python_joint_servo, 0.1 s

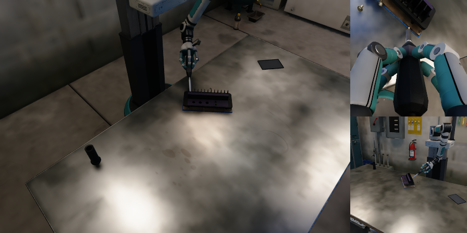R joints -34 73 135 -116 67 -43, 376 -36 96, 61 -59 -53, -78 -57 -25, 27, tips 0 -20 146, 20 -6 146, 13 19 146, -14 18 147, -20 -6 146. Torso joints 832. Base. Camera 1103 -917 973, -45 47 -76, 73 69 -1
arm.servo_j([-0.597, 1.269, 2.353, -2.020, 1.164, -0.749])
arm.gripper.move(0.027)
arm.move_thumb(0.000, -0.020, 0.146)
arm.move_index(0.020, -0.006, 0.146)
arm.move_middle(0.013, 0.019, 0.146)
arm.move_ring(-0.014, 0.018, 0.147)
arm.move_little(-0.020, -0.006, 0.146)
torso.move(0.832)
base.move(0.000, 0.000, 0.000)

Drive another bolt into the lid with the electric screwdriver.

arm.servo_j([-0.587, 1.268, 2.353, -2.028, 1.168, -0.754])
arm.gripper.move(0.012)
arm.move_thumb(0.002, -0.005, 0.138)
arm.move_index(-0.009, 0.013, 0.121)
arm.move_middle(-0.008, -0.009, 0.122)
arm.move_ring(0.015, -0.005, 0.123)
arm.move_little(0.004, -0.002, 0.131)
